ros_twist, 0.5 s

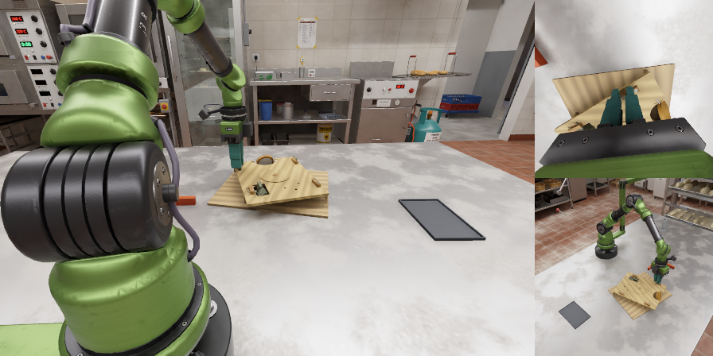R 479 -55 57, 0 0 -100, 98 -19 0, 12. Camera -174 -122 314, 90 -2 -43, -3 -100 -1

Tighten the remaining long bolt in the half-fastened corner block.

twist: {linear: {x: -0.006, y: 0.000, z: 0.000}, angular: {x: 0.00, y: 0.00, z: 1.18}}
gripper: {position: 0.012}
